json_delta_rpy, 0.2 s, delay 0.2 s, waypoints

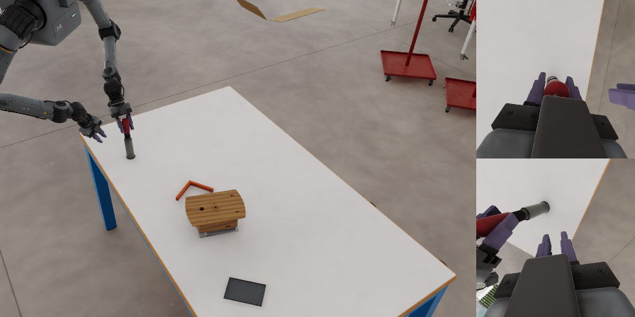R 186 -91 943, 23 34 -91, -31 -86 -40, 22. L 279 2 943, 36 -35 -86, -72 -70 -2, 40. Base. Camera 1116 -1674 2277, -13 76 -64, 98 19 3

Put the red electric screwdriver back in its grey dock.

{"right": {"position": {"x": 0.3, "y": -0.9, "z": 0.4}, "rotation": {"roll": -0.4, "pitch": 0.0, "yaw": -0.1}}, "left": {"position": {"x": 0.3, "y": 0.6, "z": -1.4}, "rotation": {"roll": -0.1, "pitch": 0.1, "yaw": 0.0}, "grip": 0.65}, "base": {"forward": 0.4, "left": -0.2, "turn_left": 0.0}}
